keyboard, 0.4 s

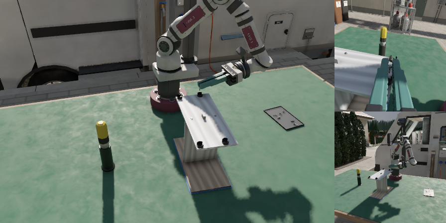R 122 504 869, -92 19 -34, -35 -3 94, 6. Camera 745, 0 58 81, 100 0 0

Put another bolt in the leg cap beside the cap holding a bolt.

> a2 f15 s2 k1 e1 j1 x6
